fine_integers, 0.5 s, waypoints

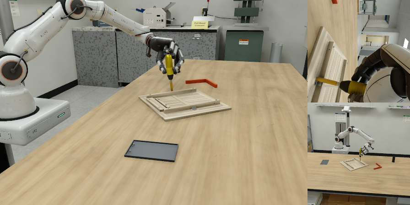R 577 435 891, 24 -77 -59, 97 20 12, 26, tips 22 43 176, 33 91 178, 9 89 178, -14 61 79, -32 60 72. Base. Camera 858 -742 1167, -28 90 -34, 96 29 -1
57715,43524,89135,14877,17142,-6151,2597,2181,4288,17636,3340,9080,17800,866,8949,17804,-1446,6081,7936,-3161,5986,7180,0,0,0

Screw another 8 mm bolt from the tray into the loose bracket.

54446,42897,88293,15310,15305,-3649,1144,2611,5377,17340,3222,8508,17679,869,8373,17642,-1489,6102,7943,-3107,5992,7166,-4,-3,-4
